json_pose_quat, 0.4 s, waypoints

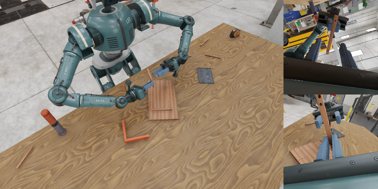R 399 -10 144, 0 100 0, 87 0 50, 9. L 383 46 170, 1 -100 0, 86 0 50, 44. Base. Camera 926 -431 851, -54 35 -76, 62 78 -7
{"right": {"position": [0.399, -0.010, 0.144], "rotation": [0.355, -0.354, -0.614, -0.610], "gripper": 0.009}, "left": {"position": [0.383, 0.046, 0.170], "rotation": [0.614, 0.612, 0.354, -0.351], "gripper": 0.044}, "base": [0.000, 0.000, 0.000]}

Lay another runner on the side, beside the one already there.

{"right": {"rotation": [0.355, -0.354, -0.613, -0.611], "gripper": 0.000}, "left": {"position": [0.383, 0.044, 0.170], "gripper": 0.026}}
